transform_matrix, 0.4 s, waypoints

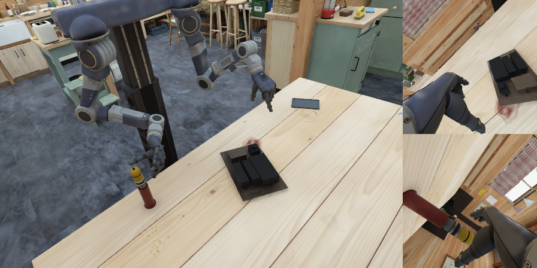R 333 -282 940, 24 -97 -4, 97 24 -2, 96, tips 15 -12 123, 21 106 124, 4 106 126, -13 107 122, -28 105 102. L 442 271 981, 0 0 -100, -99 17 0, 70, tips 15 12 123, 16 -102 125, 6 -44 75, -10 -40 66, -21 -39 60. Base. Camera 979 -474 1562, -63 47 -62, 66 74 -12
right matrix: -0.030 0.970 0.241 0.333 0.035 0.242 -0.970 -0.282 -0.999 -0.021 -0.041 0.940; gripper: 0.096; thumb: 0.015 -0.012 0.123; index: 0.021 0.106 0.124; middle: 0.004 0.106 0.126; ring: -0.013 0.107 0.122; little: -0.028 0.105 0.102
left matrix: -0.167 -0.986 0.000 0.442 -0.986 0.167 0.004 0.271 -0.004 0.000 -1.000 0.981; gripper: 0.070; thumb: 0.015 0.012 0.123; index: 0.016 -0.102 0.125; middle: 0.006 -0.044 0.075; ring: -0.010 -0.040 0.066; little: -0.021 -0.039 0.060
base: 0.000 0.000 0.000

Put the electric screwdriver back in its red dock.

right matrix: -0.030 0.971 0.238 0.326 0.035 0.239 -0.970 -0.249 -0.999 -0.021 -0.041 0.941; little: -0.028 0.104 0.103
left matrix: -0.167 -0.986 0.001 0.442 -0.986 0.167 0.004 0.271 -0.004 0.000 -1.000 0.981; thumb: 0.016 0.011 0.123; index: 0.016 -0.106 0.123; middle: 0.006 -0.044 0.074; ring: -0.010 -0.041 0.065; little: -0.021 -0.040 0.060
